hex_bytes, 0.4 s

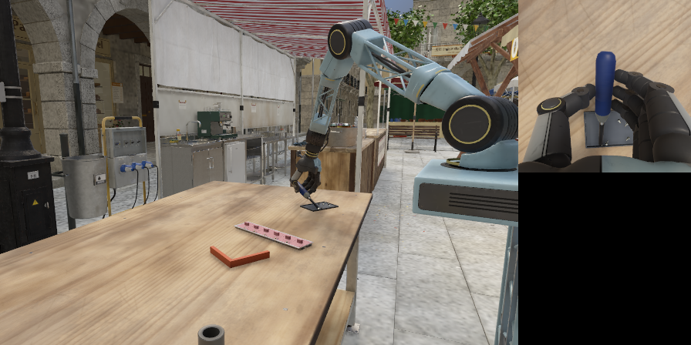R 205 344 1617, -17 92 36, 90 -1 43, 25, tips 0 -26 175, 30 23 178, 0 23 178, -30 22 177. Base. Camera 1177, 0 16 99, 100 0 0

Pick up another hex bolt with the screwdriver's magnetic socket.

8437FE7F0800800800EF0800800800800800800800800800800800800800800800
